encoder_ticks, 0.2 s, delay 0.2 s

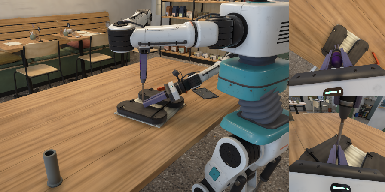R joints 50 -3 -100 83 -9 -34 -110, 399 287 59, 44 78 -44, 87 -49 0, 8. L joints 84 64 -78 115 90 -97 -66, 406 298 209, 0 1 -100, 89 -45 0, 32. Torso joints 379. Base. Camera -483 880 565, 76 -51 -40, -55 -83 0
2617,2019,905,2989,1943,1659,799,8,3000,2782,1161,3357,3069,942,1293,32,379,0,0,2048

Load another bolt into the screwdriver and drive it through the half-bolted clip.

2613,2016,900,2975,1947,1662,799,9,3014,2800,1175,3268,3074,921,1187,0,383,0,0,2048
